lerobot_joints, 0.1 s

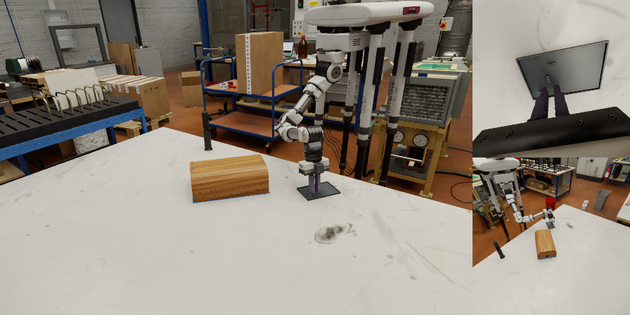R joints 10 46 -69 96 -133 98 173, 666 345 28, 5 18 -98, -97 22 0, 12. Torso joints 673. Base. Camera 1449 1051 661, -47 -77 -42, -84 54 -5
{"j1.pos": 9.8, "j2.pos": 46.1, "j3.pos": -68.8, "j4.pos": 95.7, "j5.pos": -133.3, "j6.pos": 98.3, "j7.pos": 172.7, "grip.pos": 11, "t1.pos": 672.9, "forward.pos": 0.0, "left.pos": 0.0, "turn_left.pos": 0.0}

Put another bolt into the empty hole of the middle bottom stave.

{"j1.pos": 11.8, "j2.pos": 45.2, "j3.pos": -69.5, "j4.pos": 97.4, "j5.pos": -133.8, "j6.pos": 98.9, "j7.pos": 172.7, "grip.pos": 11, "t1.pos": 672.9, "forward.pos": 0.0, "left.pos": 0.0, "turn_left.pos": 0.0}
